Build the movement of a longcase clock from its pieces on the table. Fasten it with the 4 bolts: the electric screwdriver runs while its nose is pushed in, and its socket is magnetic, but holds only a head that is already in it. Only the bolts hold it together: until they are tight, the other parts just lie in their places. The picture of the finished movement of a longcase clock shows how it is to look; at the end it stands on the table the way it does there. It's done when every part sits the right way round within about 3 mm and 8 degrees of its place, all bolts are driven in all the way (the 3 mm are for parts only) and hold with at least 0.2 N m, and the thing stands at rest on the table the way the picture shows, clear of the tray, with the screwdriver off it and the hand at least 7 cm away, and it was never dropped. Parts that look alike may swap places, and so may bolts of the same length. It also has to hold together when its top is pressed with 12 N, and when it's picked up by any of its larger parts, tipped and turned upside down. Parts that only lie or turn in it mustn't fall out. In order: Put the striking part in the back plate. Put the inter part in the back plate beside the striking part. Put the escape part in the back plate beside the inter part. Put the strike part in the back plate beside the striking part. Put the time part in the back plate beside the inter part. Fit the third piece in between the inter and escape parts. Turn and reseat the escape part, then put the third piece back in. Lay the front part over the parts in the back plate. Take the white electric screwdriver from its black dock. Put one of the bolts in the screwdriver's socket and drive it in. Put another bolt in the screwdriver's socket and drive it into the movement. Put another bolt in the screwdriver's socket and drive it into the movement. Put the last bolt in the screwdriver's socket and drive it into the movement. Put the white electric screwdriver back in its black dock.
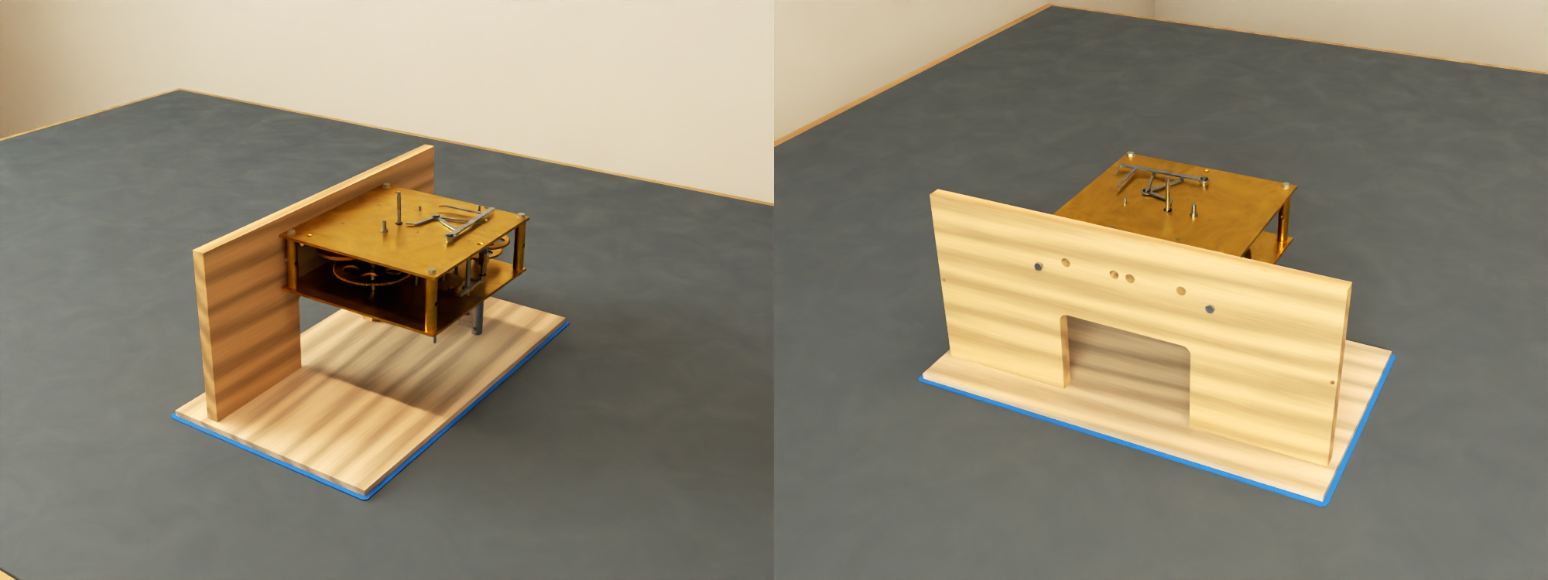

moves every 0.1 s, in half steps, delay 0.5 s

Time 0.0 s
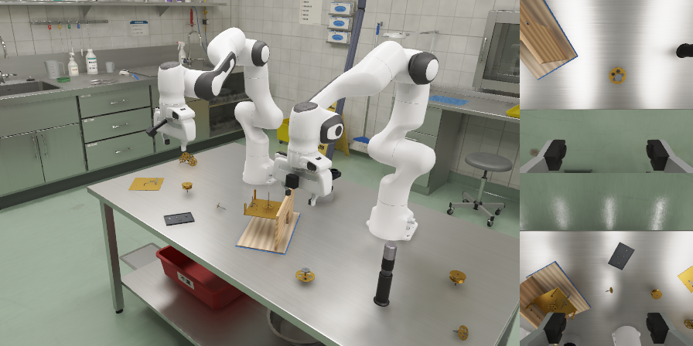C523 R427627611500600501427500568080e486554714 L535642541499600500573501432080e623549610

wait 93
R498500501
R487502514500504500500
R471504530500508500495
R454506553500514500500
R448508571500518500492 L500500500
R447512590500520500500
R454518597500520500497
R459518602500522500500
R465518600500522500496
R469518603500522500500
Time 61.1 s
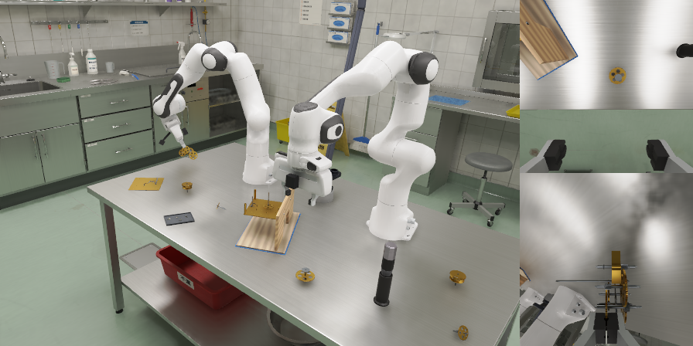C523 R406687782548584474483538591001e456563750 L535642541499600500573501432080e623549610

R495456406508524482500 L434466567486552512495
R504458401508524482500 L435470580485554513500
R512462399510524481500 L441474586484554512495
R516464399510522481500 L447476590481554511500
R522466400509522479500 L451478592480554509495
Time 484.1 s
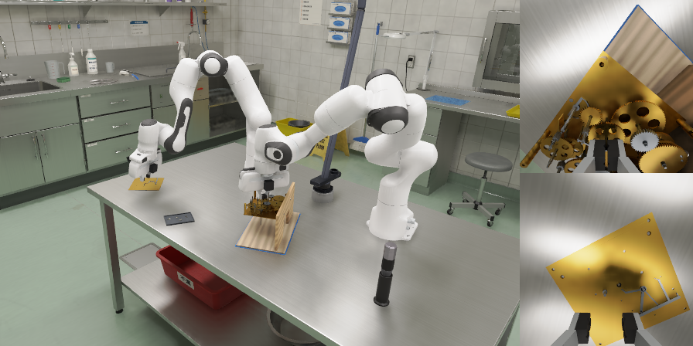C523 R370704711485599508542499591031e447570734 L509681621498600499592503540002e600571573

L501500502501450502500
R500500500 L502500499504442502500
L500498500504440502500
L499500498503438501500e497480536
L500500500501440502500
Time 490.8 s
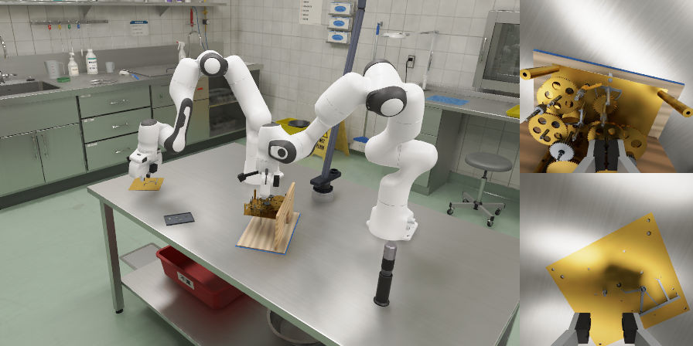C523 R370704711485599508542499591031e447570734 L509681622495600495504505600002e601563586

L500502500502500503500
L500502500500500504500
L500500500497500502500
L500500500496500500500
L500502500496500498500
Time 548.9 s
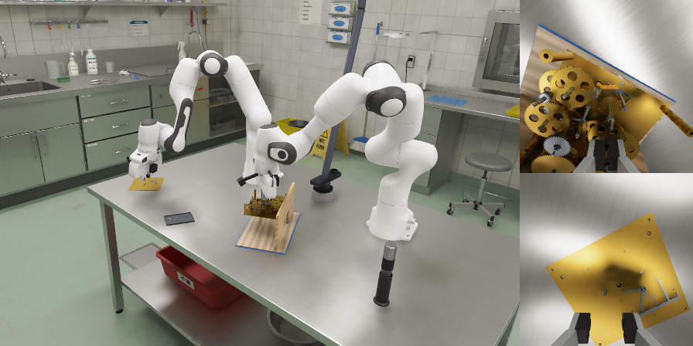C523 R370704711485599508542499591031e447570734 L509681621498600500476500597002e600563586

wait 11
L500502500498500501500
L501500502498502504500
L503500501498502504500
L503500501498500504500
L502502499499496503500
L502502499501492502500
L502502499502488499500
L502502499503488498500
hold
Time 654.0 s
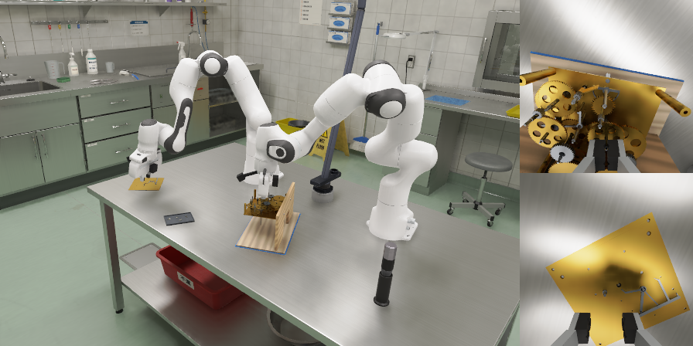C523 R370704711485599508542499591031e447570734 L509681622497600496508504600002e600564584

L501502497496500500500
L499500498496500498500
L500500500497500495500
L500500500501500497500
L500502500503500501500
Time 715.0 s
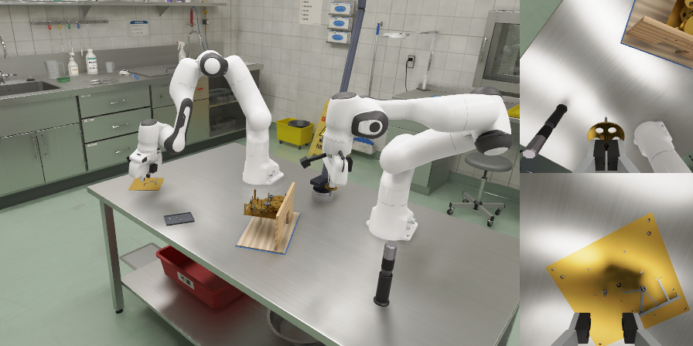C523 R370704711485599508542499591031e447570734 L562637554498600504495495600002e682584571

hold
hold
hold
hold
hold
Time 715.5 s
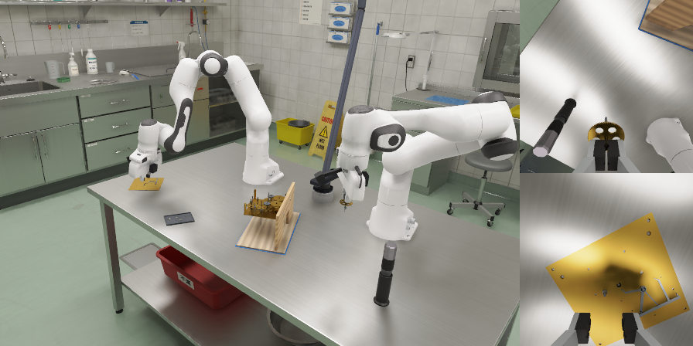C523 R370704711485599508542499591031e447570734 L571643544498600504495496600002e688589573

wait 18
R507494496502496499500
R518482487502488499504
R535468476503478498500
R553458468504468495507
R566454458504462495500
R574456451503460494503
R582460447505458493500
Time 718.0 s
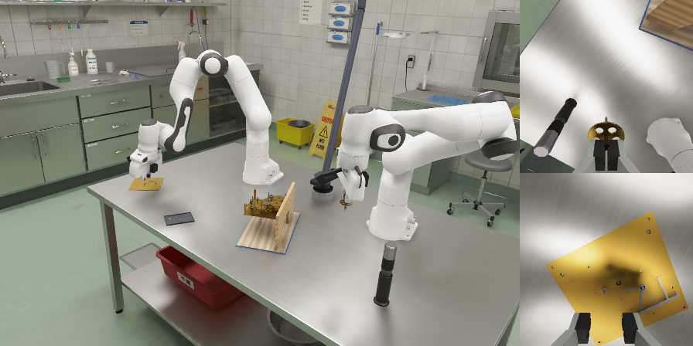C523 R371703711485599508541498591031e448569734 L571643544498600504495496600002e688588573

R588464444505456493504
R588468441505456493500
R587472442505458493503
R587472442503458494500
R587472442503456494504
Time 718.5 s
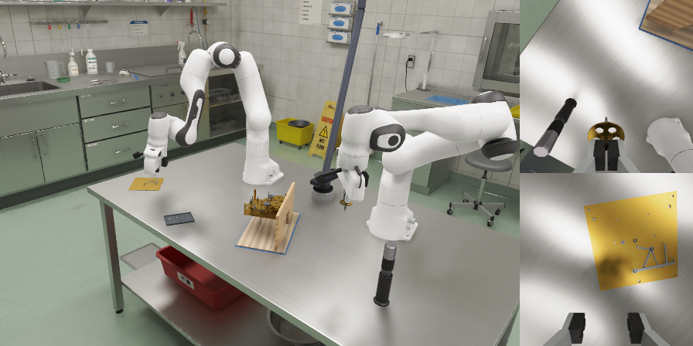C523 R387692701486599507510494599042e460560733 L571643544498600504495496600002e688588573

R585474443503456494500
R586478445503458494503
R586480445503458494500
R588482444504456495503
R587482442504456495500
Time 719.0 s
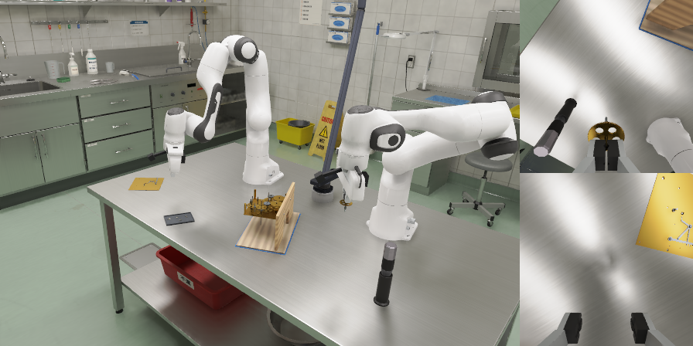C523 R410684686489599506469491595052e478553730 L571643544498600504495496600002e688588573

R588484441502458495504e555498499
R588484441502458495500
R588482441502456495500
R587482439502456495500
R587482442502458495500
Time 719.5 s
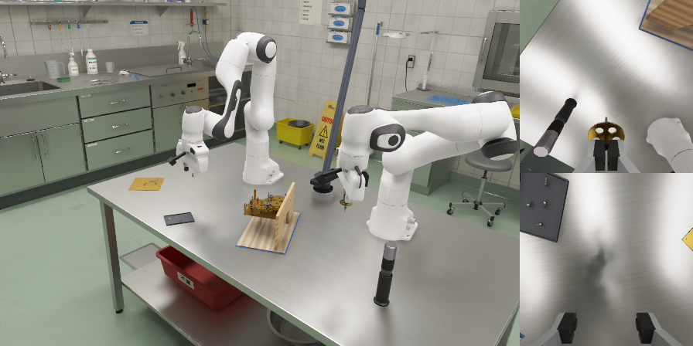C523 R433679671491599505434490574059e496549728 L571643544498600504495496600002e688588573

R587486446502458495500
R588488444500456496504
R588492444500456496500
R588494444502458495500
R588492441500458496500
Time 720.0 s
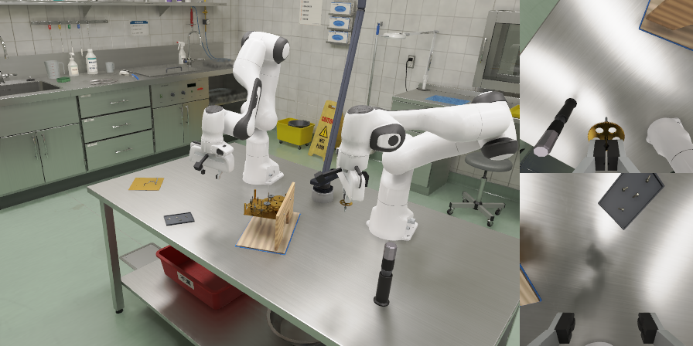C523 R456674656493600504410492542063e508549729 L571643544498600504495496600002e688588573

R589490438500456496500
R589490438500456496500
R588494441499458494500
R586498445497458495500
R582500447498460497503
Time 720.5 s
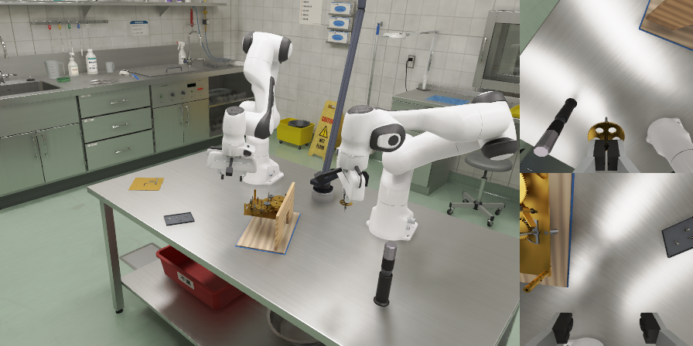C523 R479672642496600503400496504067e510549729 L571643544498600504495496600002e688588573

R570500453498466497500
R552498466498476497497
R530498481499486498500
R511498491
hold
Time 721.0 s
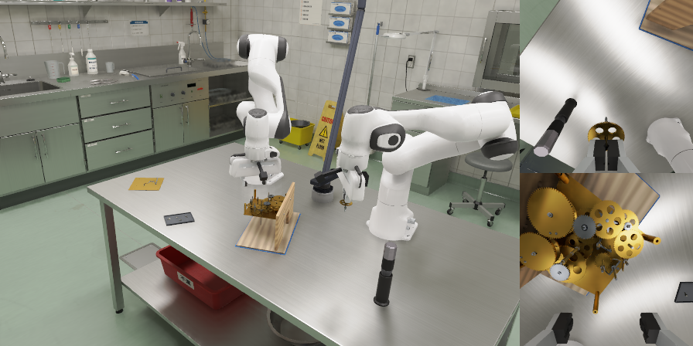C523 R502670627498600501406499465067e505550723 L571643544498600504495496600002e688588573

hold
hold
hold
hold
hold
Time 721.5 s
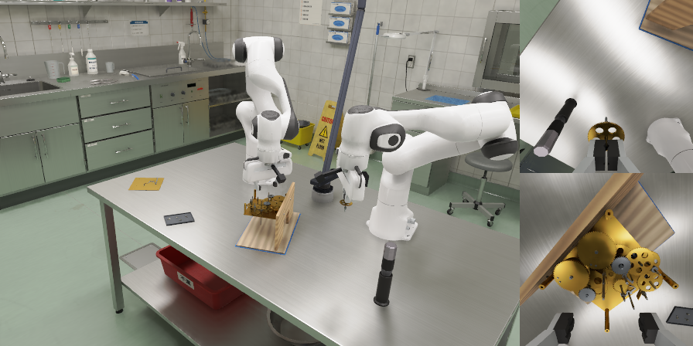C523 R512669620499600501413499450064e500552716 L571643544498600504495496600002e688588573

hold
hold
hold
hold
hold
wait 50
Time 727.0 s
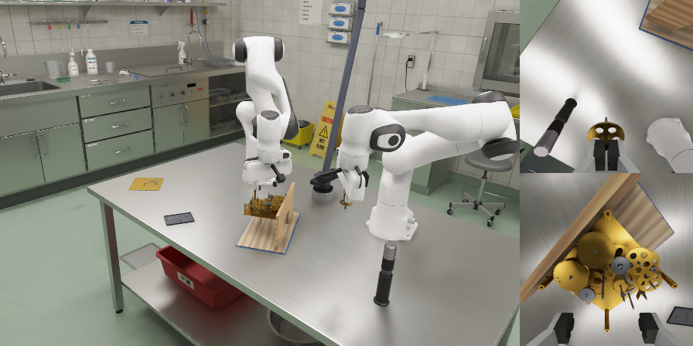C523 R512669620499600500413500451064e500552717 L571643544498600504495496600002e688588573

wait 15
R500500500500500500497
R500500500500504500507
R499498498500512500490
R497496499500524500500
R496494500500536500483
R496494500500546500500
R496494500500556500490
R494494501500562500500
R492492502500564500491
R491494500500564500500
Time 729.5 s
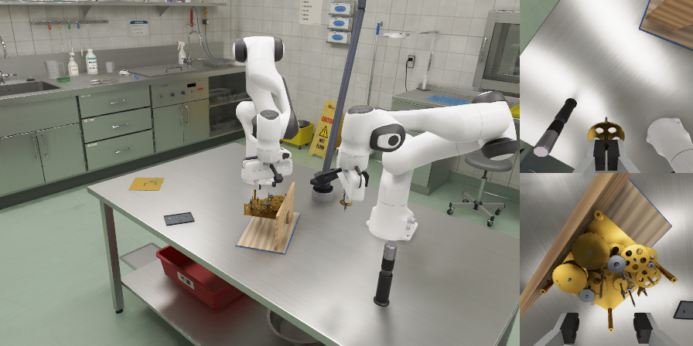C523 R511669620499600500407500462048e500552717 L571643544498600504495496600002e688588573

R491494500500562500491
R489496501499562498500
R489496501499564498495
R489500501500564500500
R489500501500564500500
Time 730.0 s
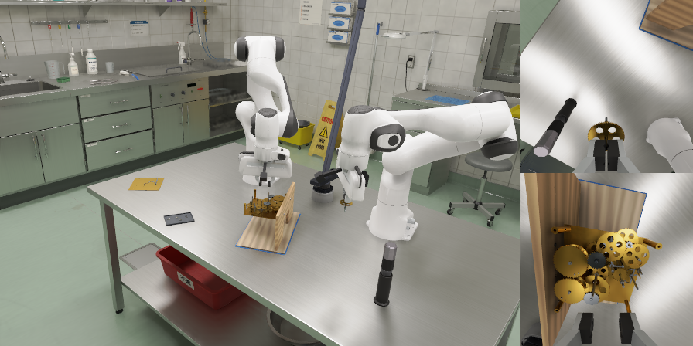C523 R510667620499600500401499516025e502551718 L571643544498600504495496600002e688588573

R490500503500564500500
R490502503500564500500
R491504500500562500500
R491506500500558500503
R491506500500552500500
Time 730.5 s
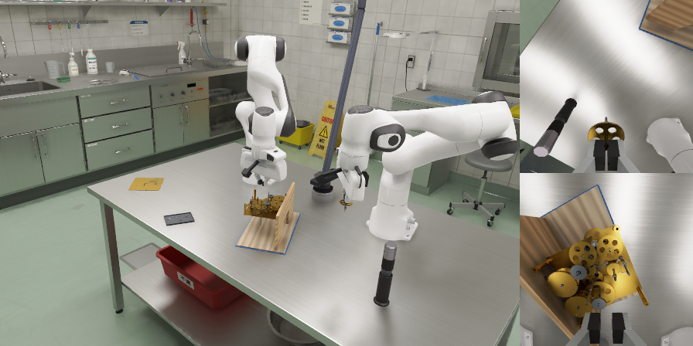C523 R507666620500600500428500569011e503551719 L571643544498600504495496600002e688588573

R492510502500542500500
R494524501499528498496
R498540501499512498500
R498546501500504500500
R500542500500500500505e463514468
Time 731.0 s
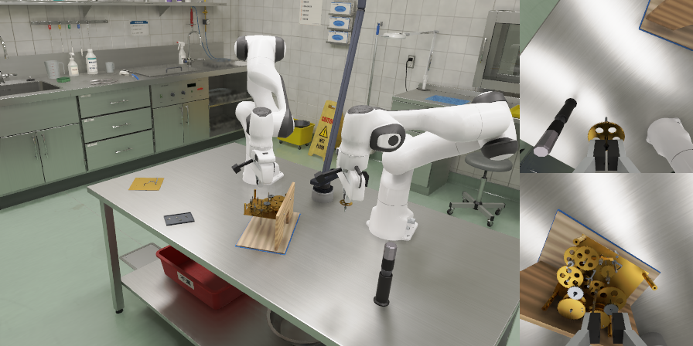C523 R505667620500600500477500597011e502551719 L571643544498600504495496600002e688588573

R500528500
R500512500
hold
R500500500
hold
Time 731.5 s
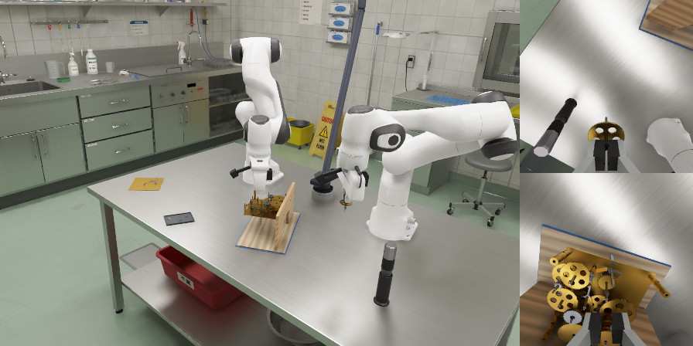C523 R504675621500600500495500600009e497553715 L571643544498600504495496600002e688588573

hold
hold
hold
hold
hold
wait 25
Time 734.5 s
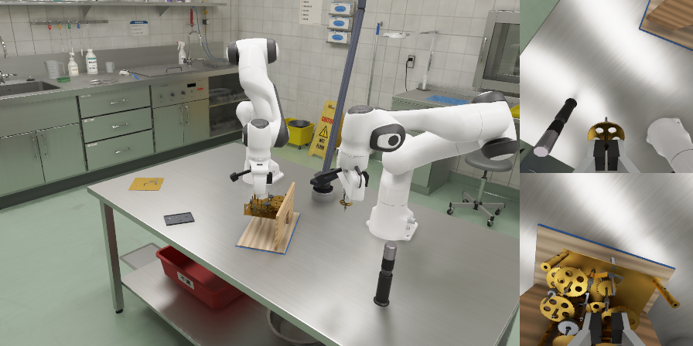C523 R504678621500600500495500600009e494554712 L571643544498600504495496600002e688588573

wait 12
R500506500
R499512498502500499500
R497514499
R497514499
R500510500
hold
hold
hold
hold
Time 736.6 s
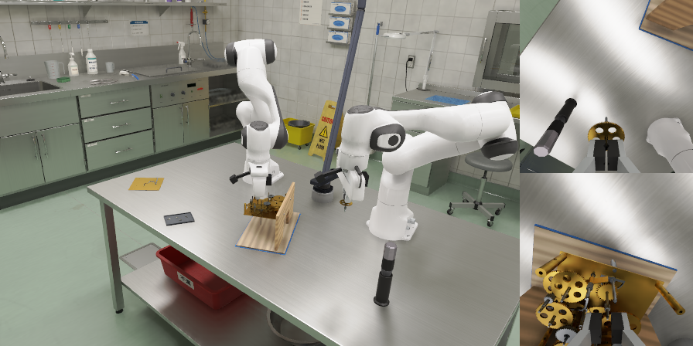C523 R503680620501600501495499600009e492555710 L571643544498600504495496600002e688588573

R500500500500500500491
hold
hold
hold
hold
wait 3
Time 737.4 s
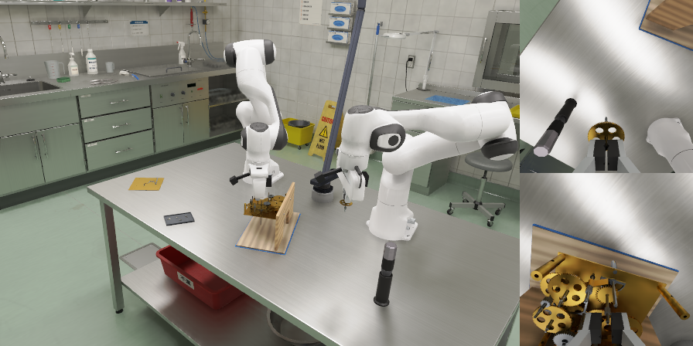C523 R503681620501600501495499600007e491555709 L571643544498600504495496600002e688589573

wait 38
R503500501500500504500
R504500500499500510500
R504498500499498510500
R504496500499498507500
R503492501
R503492501
R500490500
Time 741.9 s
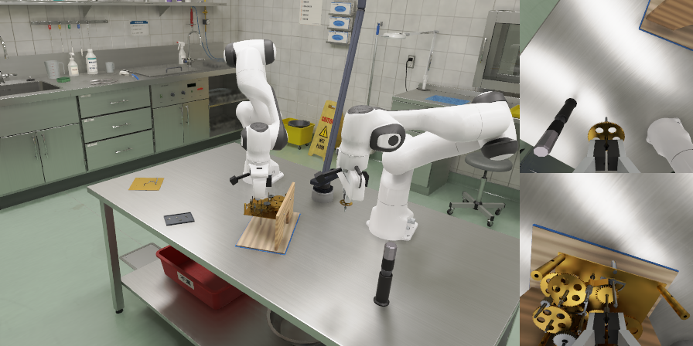C523 R503681620500600501495499600003e492555709 L571643544498600504495496600002e688588573

R500490500501500497500
R500488500
R498488501499500498500
R498488501499502498500
R498488501
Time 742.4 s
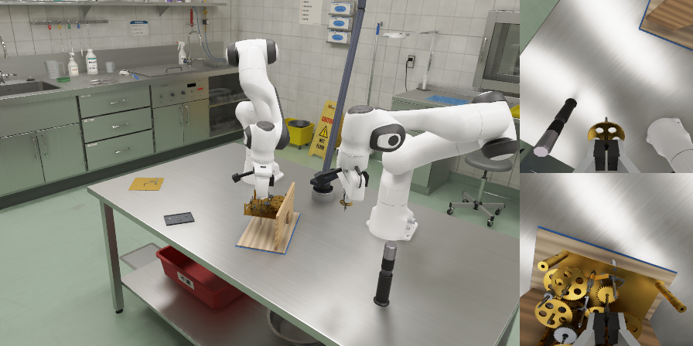C523 R504680620494600500494500600003e494555710 L571643544498600504495496600002e688588573

R498488501499500498500
R500488500498498497500
R500488500
R500486500501500497500
R497482499
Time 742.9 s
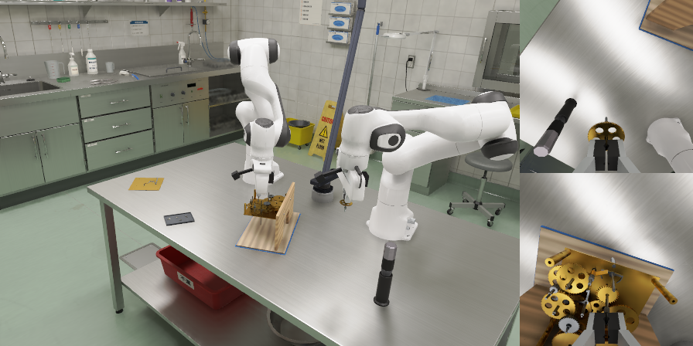C523 R504677621496600500494500600003e496553713 L571643544498600504495496600002e688589573

R497482499499502498500
R500482500498500497500
R500480500
R500478500501500497500
R502476499
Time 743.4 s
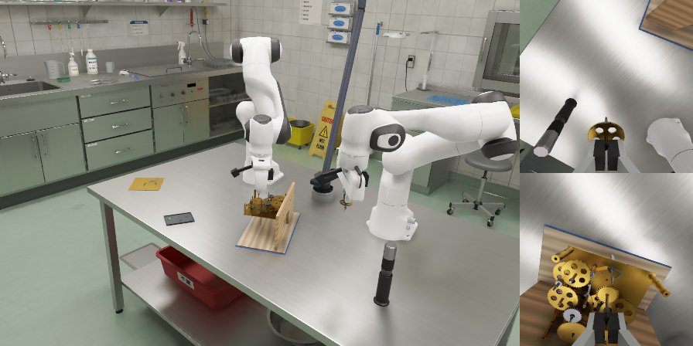C523 R504673621498600499494501600003e498552715 L571643544498600504495496600002e688589573

R502474499
R503470501
R501478502
hold
hold
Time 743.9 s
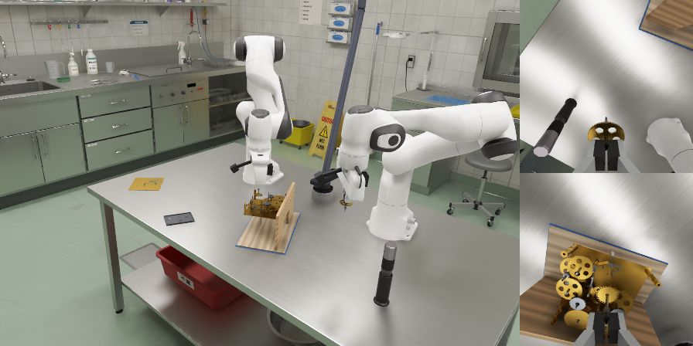C523 R504668621501600498494502600003e502551719 L571643544498600504495496600002e688589573

hold
hold
hold
hold
hold
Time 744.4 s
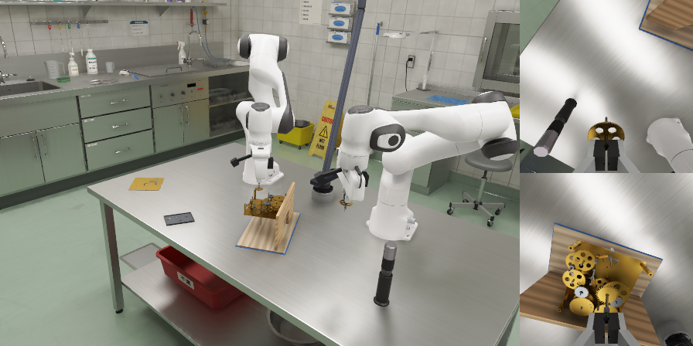C523 R504663621501600499494501600003e505550723 L571643544498600504495496600002e688589573

hold
R500500500500496500500
R499500498500490500500
R499500498500482500500
R498498501500472500500
R500498500500462500500
R500498500500456500500
R500498500501454502500
R500498500501454502500
R501498502501452502500
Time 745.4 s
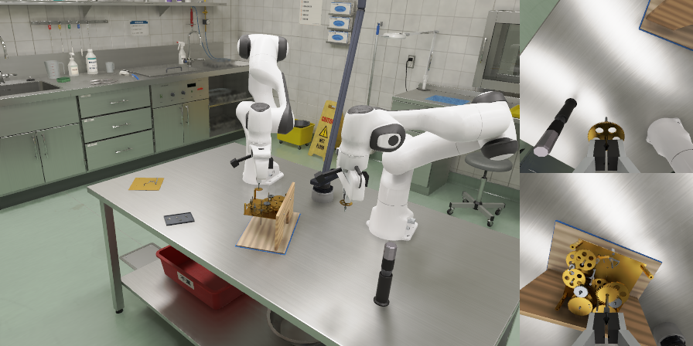C523 R504663621501600499487501599003e505550723 L571643544498600504495496600002e688589573

R501498502500452500500
R500498500500454500500
R500498500500454500500
R500498500500452500500
R500496500500452500500
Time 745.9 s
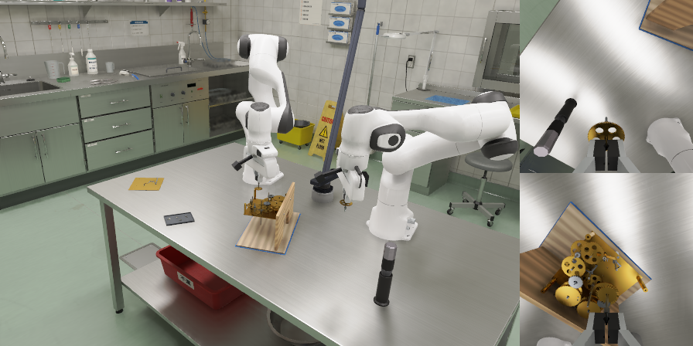C523 R504662621501600500449501586003e505550723 L571643544498600504495496600002e688589573

R500498500501452502500
R500496500501452502500
R500498500500454500500
R499498498500454500500
R499498498500452500500
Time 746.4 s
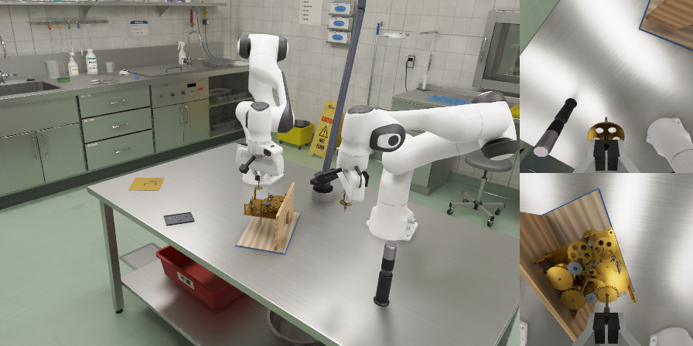C523 R504662621501600500417501555003e505550723 L571643544498600504495496600002e688589573

R500498500500452500500
R500498500500452500500
R500498500502452499500
R500498500502452499500
R501498502500454500500
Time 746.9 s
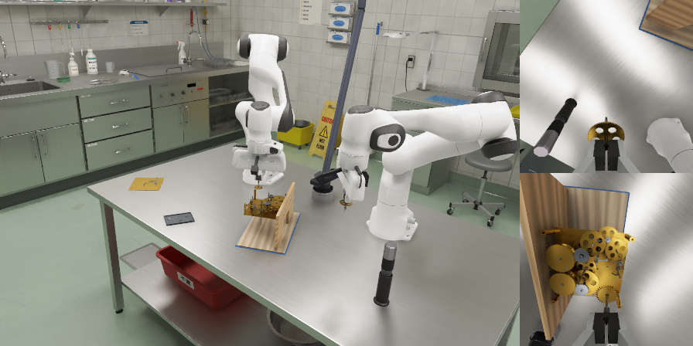C523 R504661621501600501401500513003e505550723 L571643544498600504495496600002e688589573

R501496502500454500500
R500496500500452500500
R499500498500452500500
R500502500500454500500
R500506500502458499500
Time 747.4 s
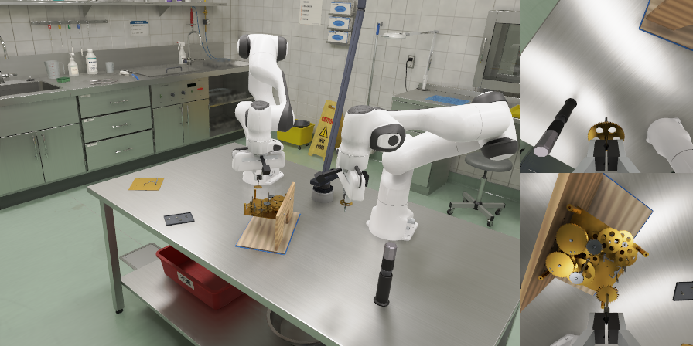C523 R504661621501600502405501468003e505550723 L571643544498600504495496600002e688589573

R500514500502464499500
R500526500500474500500
R500534500499488498500
R500532500
R500518500500500500500
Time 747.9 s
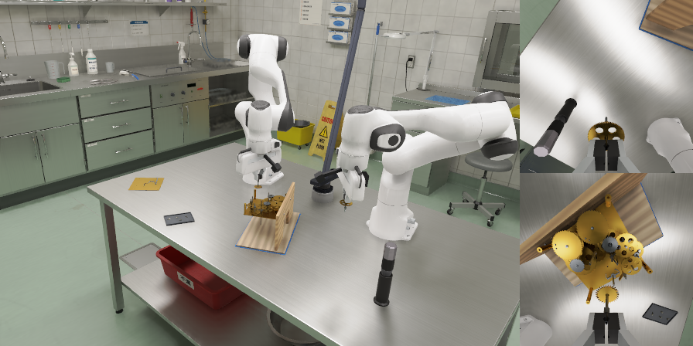C523 R504660621500600502428501430003e505550723 L571643544498600504495496600002e688589573

hold
hold
hold
hold
hold
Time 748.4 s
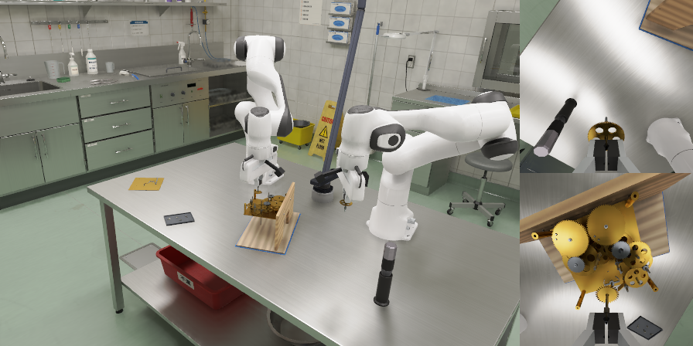C523 R504667621501600503443503418003e501551719 L571643544498600504495496600002e688589573

hold
hold
hold
R500500500500498500500
hold
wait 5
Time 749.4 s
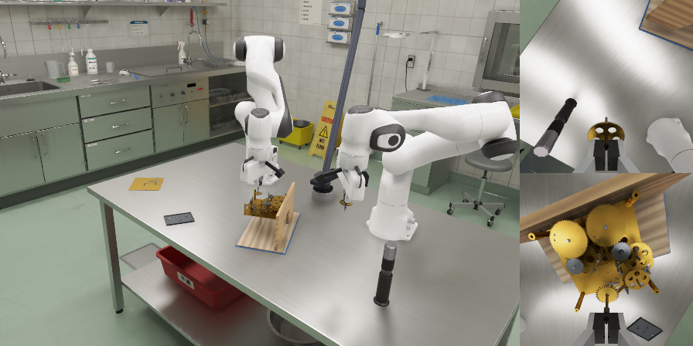C523 R504667621501600503444502417003e501551718 L571643544498600504495496600002e688589573

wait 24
R500506500
R502516499502500503500
R502526499503500505500
R503528498503500505500
R502526499502500503500
R502522499502500503500
R500520500500500504500
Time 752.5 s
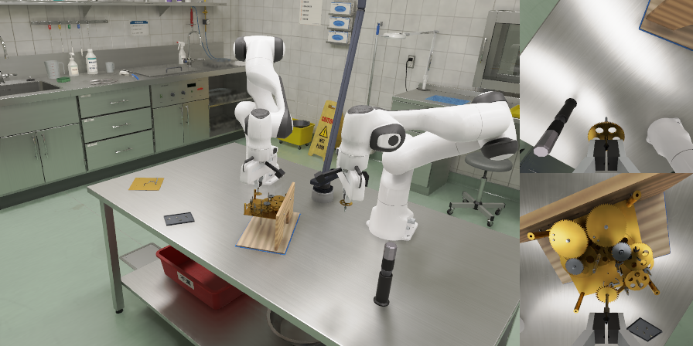C523 R504668621500600503444502417003e501551718 L571643544498600504495496600002e688589573

R501520502
R501518502499500503500
R502520499502500503500
R502514499
R500506500501500502500
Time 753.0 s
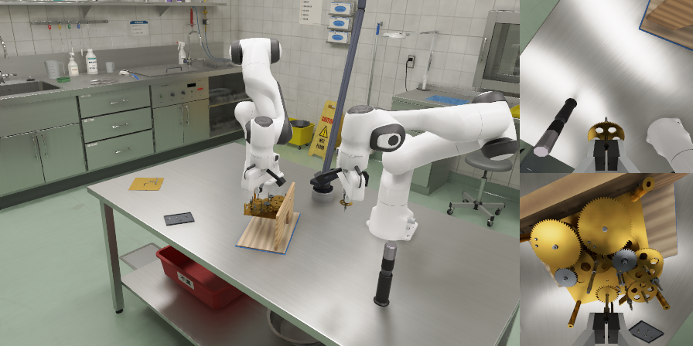C523 R504675621496600505444502417003e497553713 L571643544498600504495496600002e688588573

R499500498
hold
hold
hold
hold
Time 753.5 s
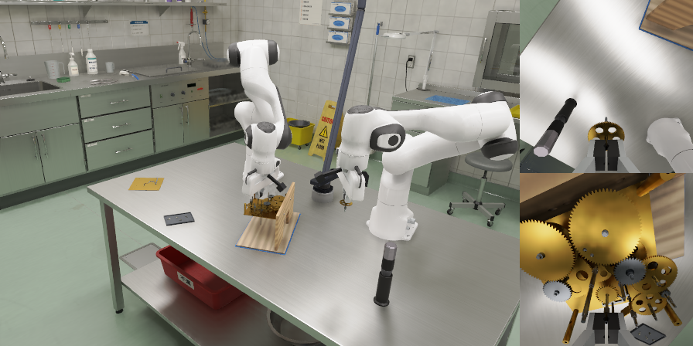C523 R504679621493600506444501417003e495555709 L571643544498600504495496600002e688589573

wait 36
R501502502
R501504502
R500504500
hold
R500502500
hold
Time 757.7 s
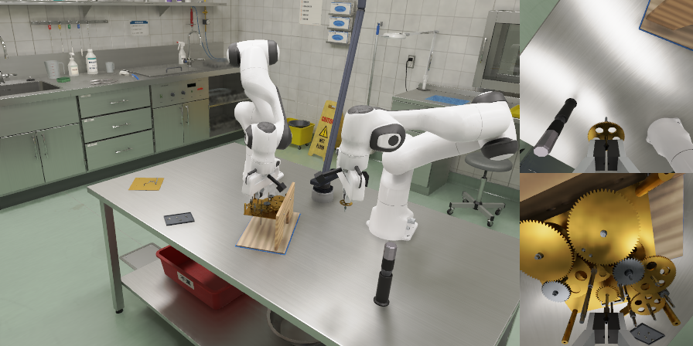C523 R504679621493600506444501417003e495555709 L571643544498600504495496600002e688589573

R500502500
R500502500
hold
R500502500
R500502500499500498500
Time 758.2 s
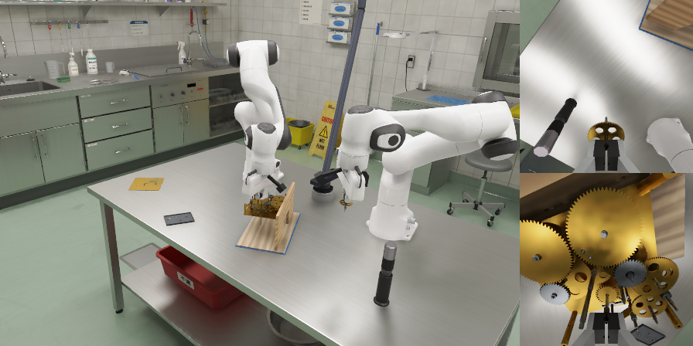C523 R504680621493600506444501417003e495555708 L571643544498600504495496600002e688589573

R500502500
R500502500502500499500
R500502500504500500500
R500502500
R500502500501500502500
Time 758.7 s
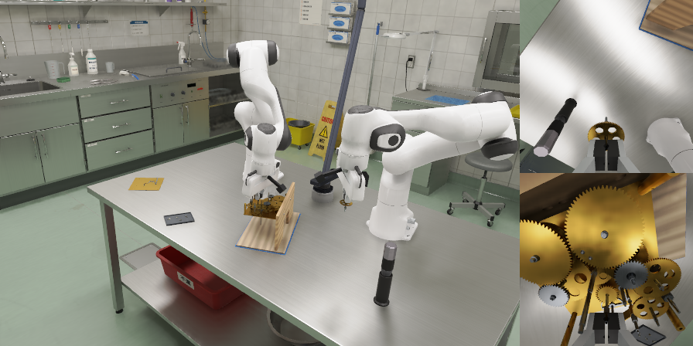C523 R504681621493600506444501417003e494556708 L571643544498600504495496600002e688589573

R500502500498500505500
R500502500498500504500
R500502500496500500500
R498502501496500498500
R500502500497500495500
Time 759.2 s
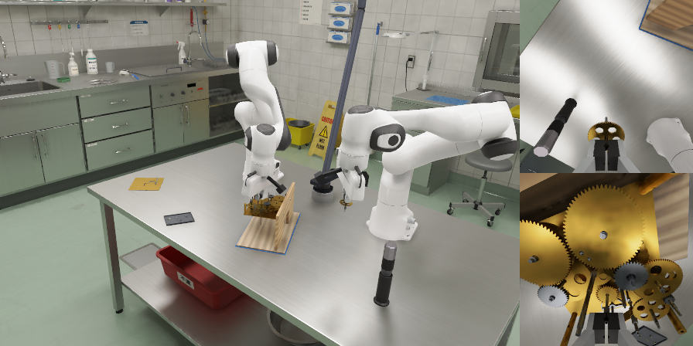C523 R504681621494600507444502417003e494556707 L571643544498600504495496600002e688589573

R500502500501500497500
R500500500503500501500
hold
R500502500
hold
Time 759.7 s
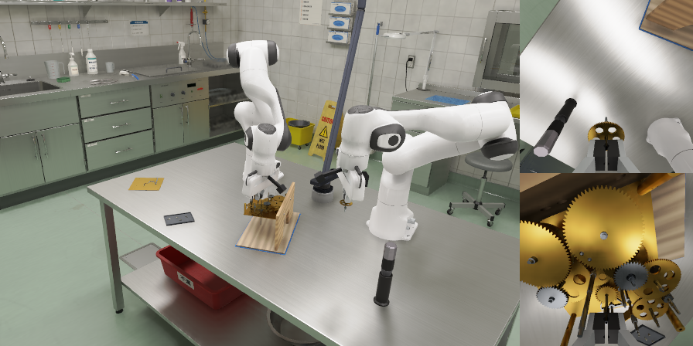C523 R504681621493600505444500417003e494556708 L571643544498600504495496600002e688589573

hold
hold
hold
hold
hold
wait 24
